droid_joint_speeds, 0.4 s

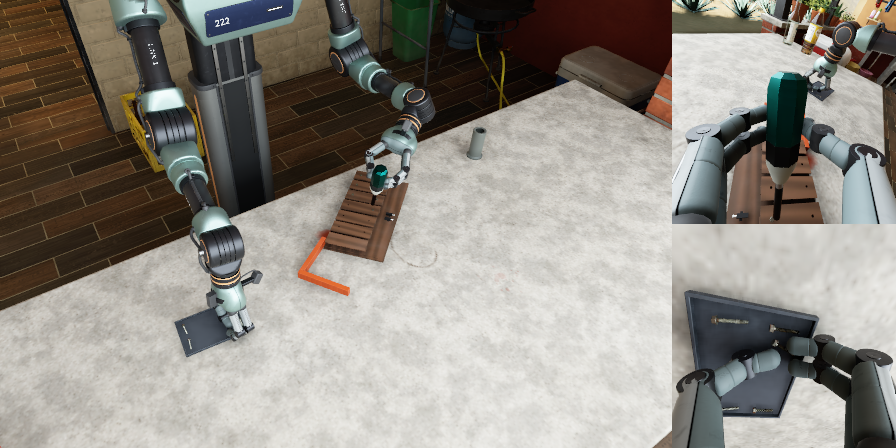R joints 31 8 50 0 -75 -14, 592 -337 3, 11 -12 -99, 98 18 9, 5, tips 0 -12 129, 12 11 130, -12 11 131. L joints -1 13 97 79 -64 29, 515 110 180, 44 -84 -32, -82 -52 23, 27, tips 0 23 145, 12 -21 147, -12 -22 146. Torso joints 781. Base. Camera 1252 -496 964, -59 39 -70, 55 84 0

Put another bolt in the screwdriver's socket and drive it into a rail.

[0.00, 0.00, 0.00, 0.00, 0.01, 0.00, 1.00, 0.000, 0.010, 0.001, 0.000, -0.010, 0.002, 0.000, -0.013, 0.000, 0.00, 0.00, 0.00, 0.00, 0.00, 0.00, 0.90, 0.000, 0.000, 0.000, 0.000, 0.000, 0.000, 0.000, 0.000, 0.000, 0.000, 0.000, 0.000, 0.000]
